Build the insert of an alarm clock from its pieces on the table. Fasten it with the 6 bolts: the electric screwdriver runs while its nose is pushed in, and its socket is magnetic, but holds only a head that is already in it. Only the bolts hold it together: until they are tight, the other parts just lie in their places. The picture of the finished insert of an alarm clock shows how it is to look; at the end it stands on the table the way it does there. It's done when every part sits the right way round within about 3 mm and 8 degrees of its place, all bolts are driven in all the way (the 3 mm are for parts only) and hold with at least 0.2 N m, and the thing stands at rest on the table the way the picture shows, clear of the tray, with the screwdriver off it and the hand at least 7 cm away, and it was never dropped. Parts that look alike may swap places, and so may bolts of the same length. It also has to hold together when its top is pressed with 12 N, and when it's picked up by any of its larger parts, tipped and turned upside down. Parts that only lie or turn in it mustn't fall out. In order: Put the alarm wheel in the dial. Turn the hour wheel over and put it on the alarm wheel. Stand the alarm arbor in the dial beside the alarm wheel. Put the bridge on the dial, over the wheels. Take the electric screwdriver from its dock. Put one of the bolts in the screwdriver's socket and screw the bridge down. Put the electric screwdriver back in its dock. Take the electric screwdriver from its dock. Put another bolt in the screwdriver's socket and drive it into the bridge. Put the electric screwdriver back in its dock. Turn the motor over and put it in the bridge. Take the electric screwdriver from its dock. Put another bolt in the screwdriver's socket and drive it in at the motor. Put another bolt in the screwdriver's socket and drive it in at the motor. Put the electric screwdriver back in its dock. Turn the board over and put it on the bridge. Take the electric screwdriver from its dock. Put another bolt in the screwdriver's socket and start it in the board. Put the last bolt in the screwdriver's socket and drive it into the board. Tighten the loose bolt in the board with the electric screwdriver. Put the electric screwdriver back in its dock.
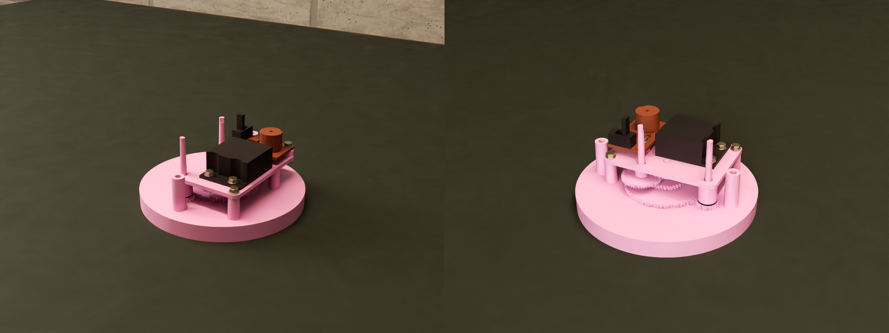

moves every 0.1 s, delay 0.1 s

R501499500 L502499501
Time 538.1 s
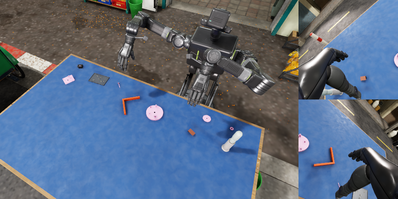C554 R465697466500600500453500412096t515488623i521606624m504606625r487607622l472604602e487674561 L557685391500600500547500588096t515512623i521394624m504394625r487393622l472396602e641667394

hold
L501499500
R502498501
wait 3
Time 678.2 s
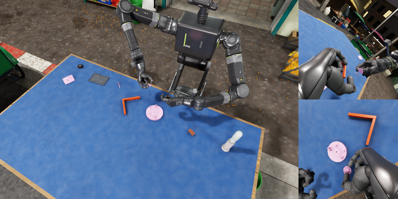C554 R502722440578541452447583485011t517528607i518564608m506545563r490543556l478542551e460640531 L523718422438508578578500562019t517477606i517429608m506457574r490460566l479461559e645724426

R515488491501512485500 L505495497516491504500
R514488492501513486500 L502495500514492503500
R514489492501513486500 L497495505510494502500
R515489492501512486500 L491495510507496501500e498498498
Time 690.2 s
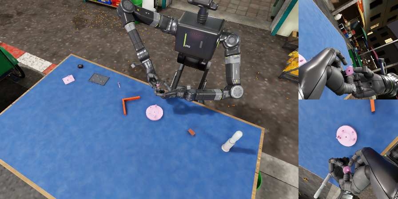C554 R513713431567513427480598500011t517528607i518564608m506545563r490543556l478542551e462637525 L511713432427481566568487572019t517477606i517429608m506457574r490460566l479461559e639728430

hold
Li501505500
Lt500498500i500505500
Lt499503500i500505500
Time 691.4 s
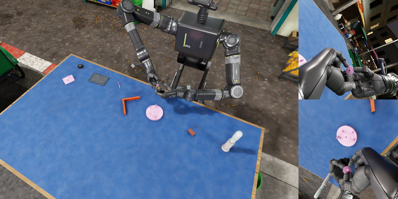C554 R513713431567513427480598500011t518528607i518563608m506545563r490543556l478542551e462637525 L511713432427481566568487572010t518472607i518437608m506457569r490460562l479460555e639728430

Rt499505497 Lm500500497r500500497l500500498
Lm500500497l500499498
Lm500500497r500499497l500499498
Lm500500497l500499498
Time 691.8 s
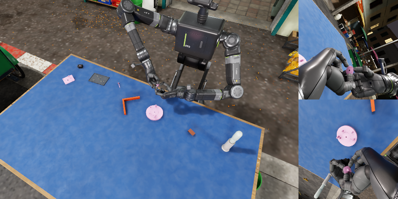C554 R513713431567513427480598500011t517528607i518564608m506545563r490543556l478542551e462637525 L511713432427481566568487572010t518472607i518437608m506457565r490460559l479460553e639728430

Lm500499498r500499498
Ll500499499
Lm500499499r499499499
Lm500499499l500499499
Lr500499499
Li500505498r500498499
hold
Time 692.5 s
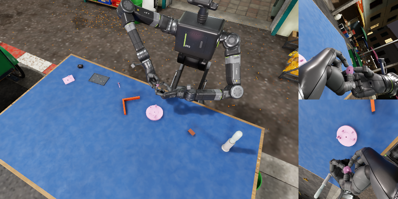C554 R513713431567513427480598500011t517528607i518564608m506545563r490543556l478542551e462637525 L511713432427481566568487572011t518472607i518437608m506455563r490458556l478458551e639728430

hold
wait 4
Lt499497498
hold
hold
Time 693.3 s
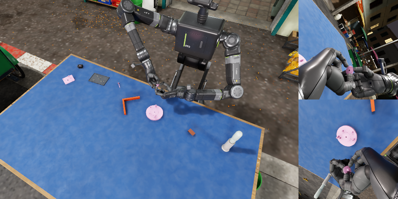C554 R513713431567513427480598500011t517528607i518564608m506545563r490543556l478542551e462637525 L511713432427481566568487572011t518471607i518437608m506455563r490457556l478458551e639728430

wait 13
Rt500505498
hold
hold
hold
hold
hold
hold
hold
hold
hold
Lt499497497
hold
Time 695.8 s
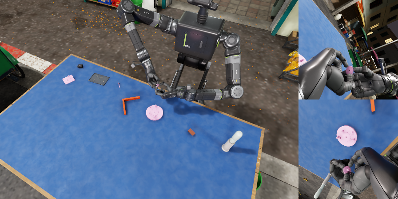C554 R513713431567513427480598500011t517528607i518564608m506545563r490543556l478542551e462637525 L511713432427481566568487572011t517471607i518436608m506455563r490457556l478458551e639728430

hold
hold
Lt499497498
hold
hold
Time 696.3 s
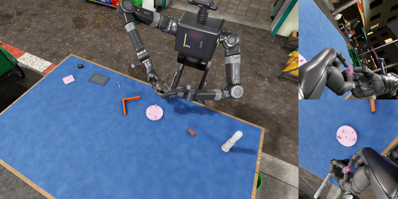C554 R513713431567513427480598500011t517528607i518564608m506545563r490543556l478542551e462637525 L511713432427481566568487572011t517471606i518436608m506455563r490457556l478458551e639728430

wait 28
Rt501505498
hold
hold
hold
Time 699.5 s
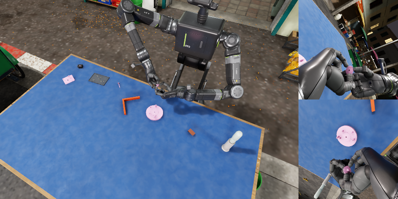C554 R513713431567513427480598500011t518528607i518563608m506545563r490543556l478542551e462637525 L511713432427481566568487572010t517471606i518436608m506455563r490457556l478458551e639728430

Lt499497498
Ri501495498
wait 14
Rt500505498
Rt500503498i501496498
Rt500501500i500499500
